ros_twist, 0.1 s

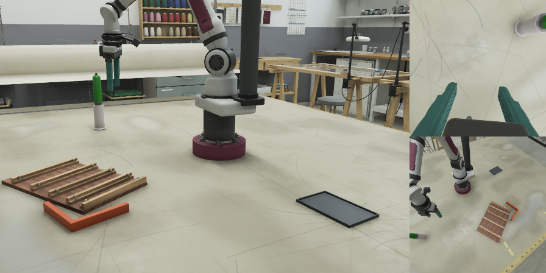R 258 -296 196, 0 -13 -99, -55 -83 11, 56. Camera 574 1058 379, -43 -87 -26, -90 44 0

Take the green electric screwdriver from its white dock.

twist: {linear: {x: -0.077, y: -0.205, z: 0.036}, angular: {x: -0.14, y: -0.46, z: -1.10}}
gripper: {position: 0.056}
